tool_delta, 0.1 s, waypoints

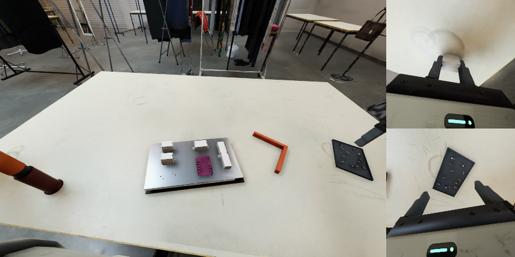R 590 323 257, 0 100 0, 99 0 12, 110. L -722 403 220, -1 100 0, 20 0 -98, 37. Base. Head 6 46. Camera 430, 0 72 69, 100 0 0

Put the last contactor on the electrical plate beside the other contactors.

R499500501500501500501 L500500500500500501490 B500500500 E498500
